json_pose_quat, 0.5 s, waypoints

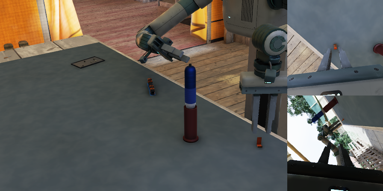R 524 108 150, 0 100 0, -71 0 -71, 29. L 573 546 59, 0 0 -100, 81 -58 0, 26. Base. Camera 1254 1118 573, -43 -80 -42, -86 50 -6
{"right": {"position": [0.524, 0.108, 0.150], "rotation": [0.653, -0.654, 0.269, 0.272], "gripper": 0.029}, "left": {"position": [0.573, 0.546, 0.059], "rotation": [0.002, 0.890, 0.457, 0.001], "gripper": 0.026}, "base": [0.000, 0.000, 0.000]}

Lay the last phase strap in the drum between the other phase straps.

{"left": {"position": [0.572, 0.544, 0.025], "rotation": [-0.002, 0.888, 0.461, 0.002]}}
